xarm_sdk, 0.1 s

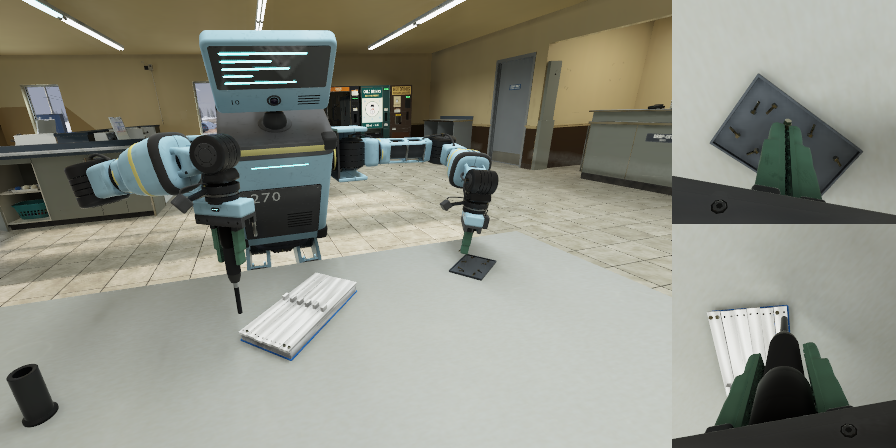R 524 -146 203, 2 -1 -100, -58 -81 0, 34. L 382 510 64, -6 -12 -99, -86 51 -1, 2. Base. Camera 1173 -84 474, -92 23 -32, 25 97 -4
right.set_servo_cartesian([524.0, -146.5, 203.3, -179.8, -1.0, -35.8])
right.set_gripper_position(263)
left.set_servo_cartesian([381.8, 509.7, 63.6, -179.3, -7.3, -120.8])
left.set_gripper_position(15)
base.move(0.0, 0.0, 0.0)

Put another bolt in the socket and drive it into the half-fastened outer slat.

right.set_servo_cartesian([523.9, -146.3, 204.2, -179.8, -1.0, -35.8])
right.set_gripper_position(2)
left.set_servo_cartesian([395.3, 457.0, 65.0, -179.3, -13.3, -122.3])
left.set_gripper_position(3)
